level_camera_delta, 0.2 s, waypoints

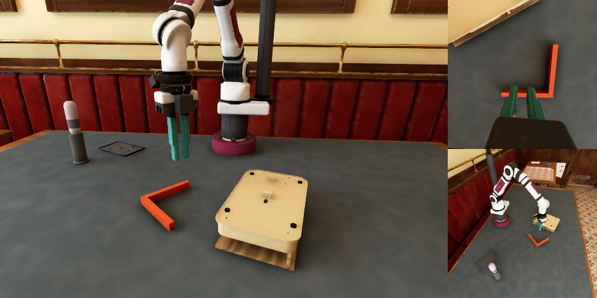R -94 204 508, 1 100 0, -79 1 -61, 13. Camera 334, 0 35 94, 100 -1 0

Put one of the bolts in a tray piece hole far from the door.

R448498520500516502500
